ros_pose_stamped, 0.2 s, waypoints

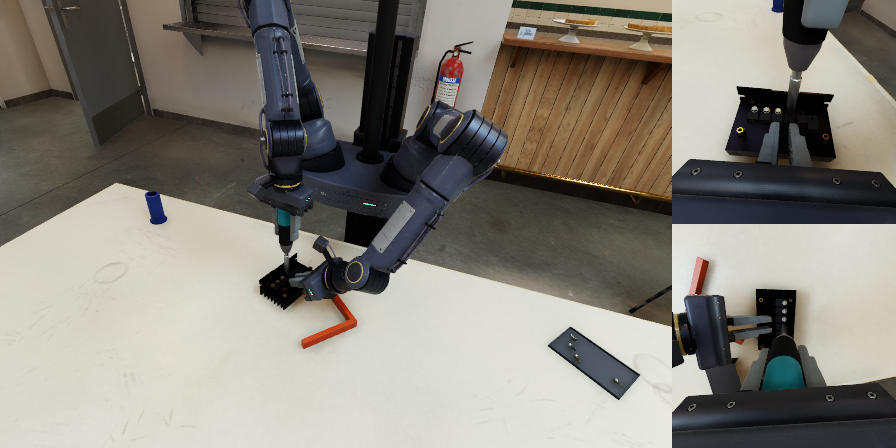R 421 -78 915, 2 0 -100, -18 -98 -1, 33. L 442 -42 795, -24 -79 -56, -95 30 0, 11. Base. Camera 1037 223 1420, -78 -24 -57, -33 94 6
right_pose: {position: {x: 0.4213, y: -0.0777, z: 0.9146}, orientation: {x: -0.996, y: 0.091, z: -0.009, w: 0.002}}
right_gripper: {position: 0.0333}
left_pose: {position: {x: 0.4422, y: -0.0417, z: 0.7954}, orientation: {x: 0.524, y: -0.712, z: 0.278, w: 0.376}}
left_gripper: {position: 0.0108}
base: {forward: 0.0000, left: 0.0000, turn_left: 0.000}

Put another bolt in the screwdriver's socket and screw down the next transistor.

right_pose: {position: {x: 0.4212, y: -0.0776, z: 0.9150}, orientation: {x: -0.996, y: 0.091, z: -0.012, w: 0.002}}
right_gripper: {position: 0.0002}
left_pose: {position: {x: 0.4418, y: -0.0410, z: 0.7909}, orientation: {x: 0.526, y: -0.714, z: 0.275, w: 0.372}}
base: {forward: 0.0000, left: 0.0001, turn_left: 0.000}
